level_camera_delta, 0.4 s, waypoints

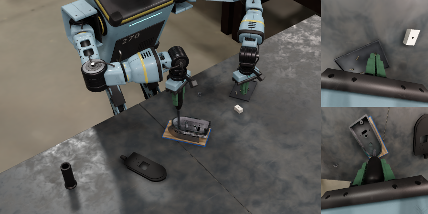R 23 1216 1320, 0 100 -1, -57 0 -82, 35. L 329 1373 1533, 0 100 0, -89 0 -46, 2. Base. Camera 2164, -3 69 72, 100 4 0

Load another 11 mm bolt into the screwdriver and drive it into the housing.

R500505500500500500465 L500492500500500500498
